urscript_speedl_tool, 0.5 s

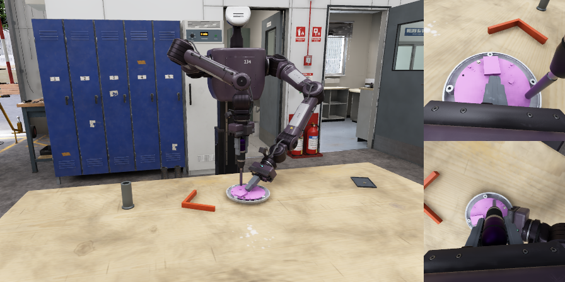R 119 336 1180, 0 100 0, 76 0 65, 34. L 143 480 1125, -67 57 -49, -59 0 81, 0. Base. Camera 1273, 0 24 97, 100 2 0

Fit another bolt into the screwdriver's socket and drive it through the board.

speedl(in_tool([0.000, -0.002, 0.004, 0.00, 0.00, 0.00]), a=5) # right
rq_move(255) # right
speedl(in_tool([0.000, 0.000, 0.000, 0.00, 0.00, 0.00]), a=5) # left
rq_move(255) # left
set_base([0.000, 0.000, 0.000])
